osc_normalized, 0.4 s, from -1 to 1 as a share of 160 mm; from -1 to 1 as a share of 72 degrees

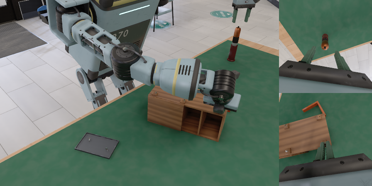R 620 -9 160, -18 51 -84, 94 34 0, 6. L 313 656 254, 0 0 -100, -57 -82 0, 62. Base. Camera 945 -726 752, -59 56 -58, 69 72 -1

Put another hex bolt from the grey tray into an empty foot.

[0.000, 0.000, -0.016, 0.005, -0.005, 0.000, 0.61, 0.000, 0.000, 0.000, 0.000, 0.000, 0.000, -0.13, 0.000, 0.000, 0.000]
